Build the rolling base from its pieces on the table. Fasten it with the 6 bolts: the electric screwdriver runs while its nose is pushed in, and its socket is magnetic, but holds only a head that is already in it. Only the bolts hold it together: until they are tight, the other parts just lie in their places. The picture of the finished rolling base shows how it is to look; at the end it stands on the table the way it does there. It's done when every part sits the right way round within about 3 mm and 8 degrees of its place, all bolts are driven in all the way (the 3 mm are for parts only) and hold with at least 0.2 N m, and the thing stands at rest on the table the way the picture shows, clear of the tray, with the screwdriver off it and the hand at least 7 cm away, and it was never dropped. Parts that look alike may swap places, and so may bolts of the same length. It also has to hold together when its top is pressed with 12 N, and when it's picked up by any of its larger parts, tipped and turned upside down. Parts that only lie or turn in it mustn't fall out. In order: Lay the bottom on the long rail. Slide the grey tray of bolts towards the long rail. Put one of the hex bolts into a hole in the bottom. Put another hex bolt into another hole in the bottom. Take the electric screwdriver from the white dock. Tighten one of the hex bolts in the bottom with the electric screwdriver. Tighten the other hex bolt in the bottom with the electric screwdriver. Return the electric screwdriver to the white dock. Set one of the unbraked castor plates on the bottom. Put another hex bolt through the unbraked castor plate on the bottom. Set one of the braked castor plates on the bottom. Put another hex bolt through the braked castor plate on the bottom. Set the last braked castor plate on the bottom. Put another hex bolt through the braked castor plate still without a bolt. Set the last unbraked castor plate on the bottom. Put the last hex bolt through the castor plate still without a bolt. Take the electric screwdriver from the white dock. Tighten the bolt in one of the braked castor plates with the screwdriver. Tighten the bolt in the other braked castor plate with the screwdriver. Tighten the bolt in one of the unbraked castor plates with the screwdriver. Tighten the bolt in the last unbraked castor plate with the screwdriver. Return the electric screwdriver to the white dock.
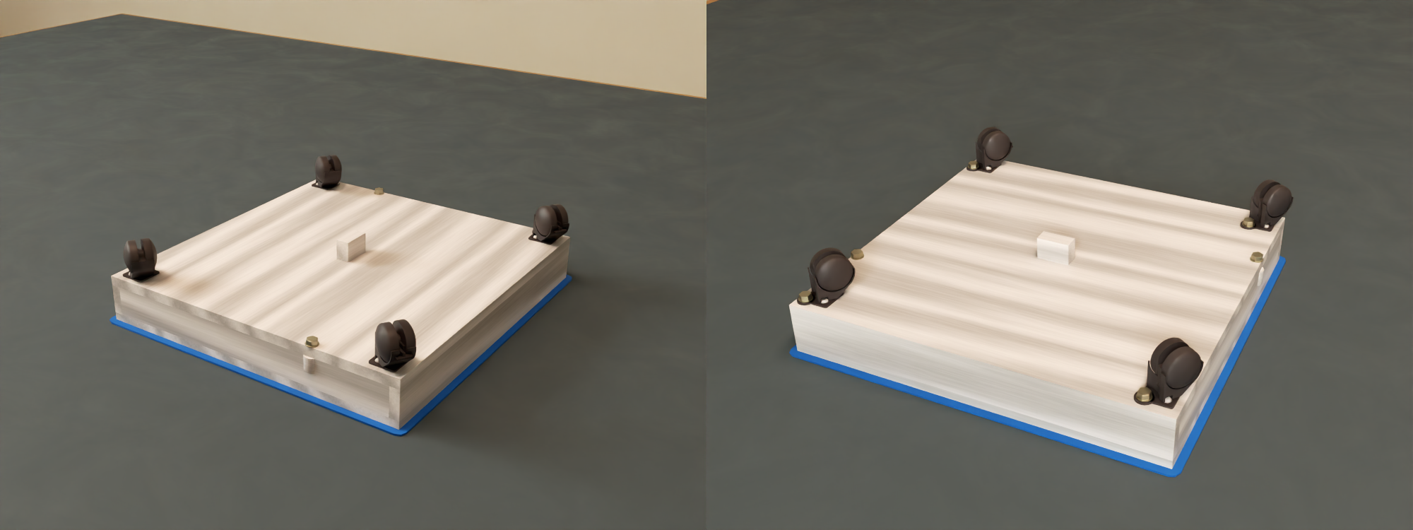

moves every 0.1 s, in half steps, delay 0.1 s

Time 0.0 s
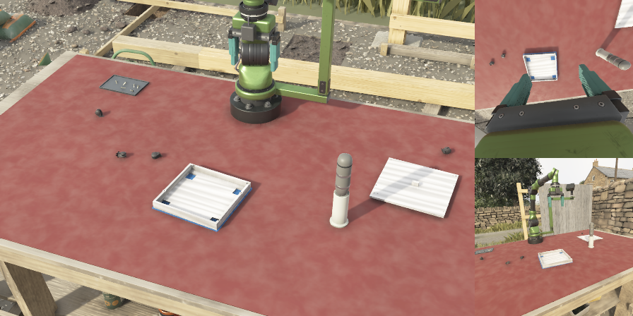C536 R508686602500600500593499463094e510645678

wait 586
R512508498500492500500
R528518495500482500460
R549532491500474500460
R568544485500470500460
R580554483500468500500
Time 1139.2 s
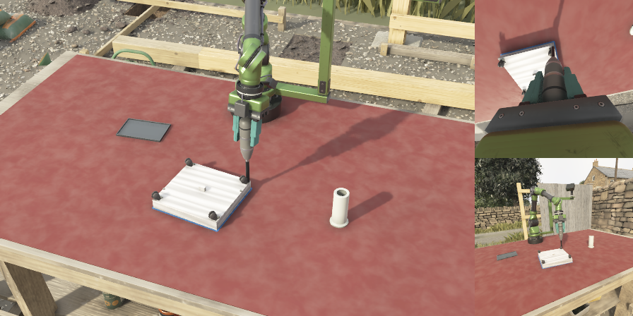C536 R502735588492599486586500449039e510648668

R500512502
hold
hold
R500514500
hold
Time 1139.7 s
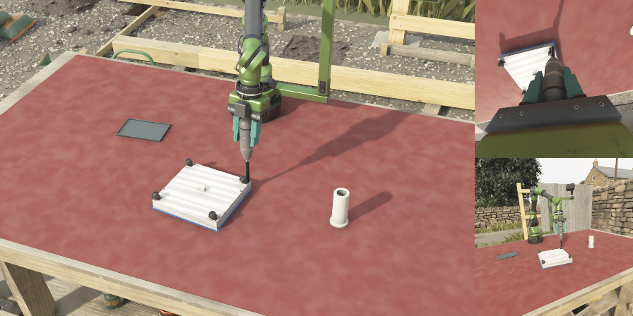C536 R502735589492599486586500449039e510648668

R500512502
hold
hold
R500512500
R500514500
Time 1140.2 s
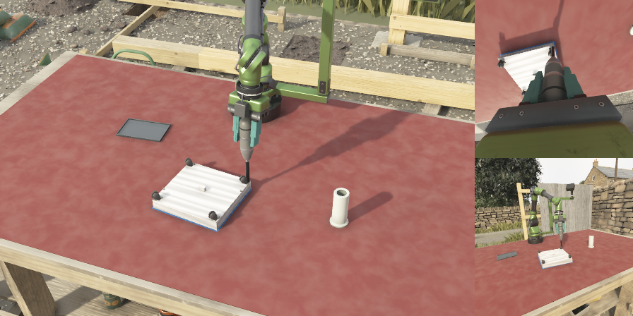C536 R502735589492599486586500449039e510648668

hold
hold
R500512502
hold
hold
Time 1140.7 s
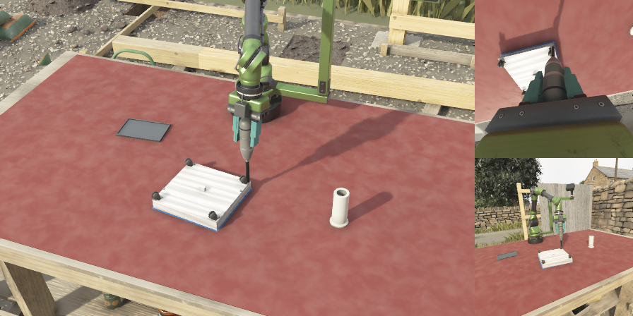C536 R502735589492599486586500449039e510648668

R500514500
hold
hold
hold
hold
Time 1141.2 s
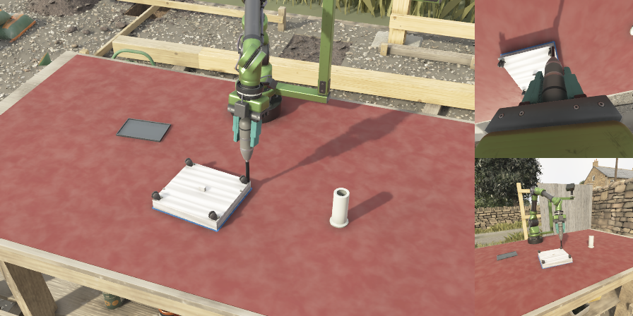C536 R502735588492599486586500449039e510648668

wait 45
R500512502
R500506502
R500498500
R500482500
R502464500
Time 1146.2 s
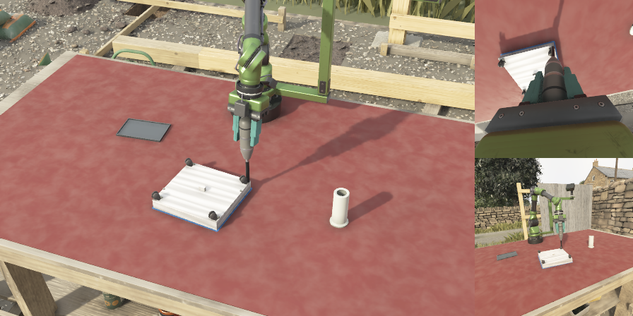C536 R502734588492599486586499449039e510648668

R511442494500494500500
R523432483500488500500
R547442471500482500500
R571456458500478500500
R582468452500478500500
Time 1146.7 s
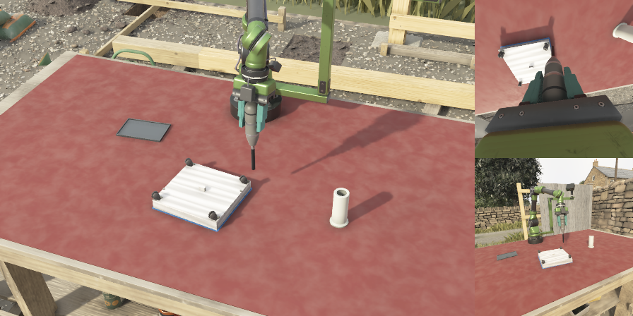C536 R508721585494599486590499456039e511648669

R584472451498478500500
R584476451498478500500
R584476451500478500500
R584476451500478500500
R584476451498478500500
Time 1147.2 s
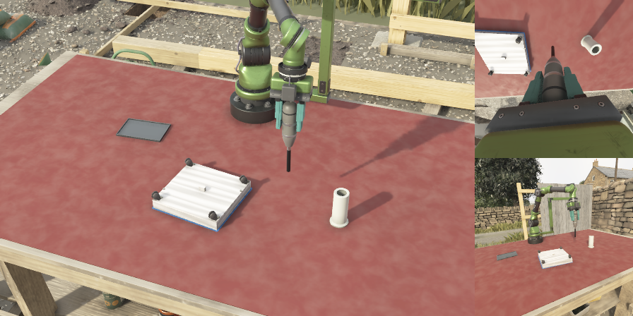C536 R531713571496599485597500476039e516653655

R586478451498478498500
R584480451498478498500
R573488458498480500500
R562496462498482500500
R547506471498484498500
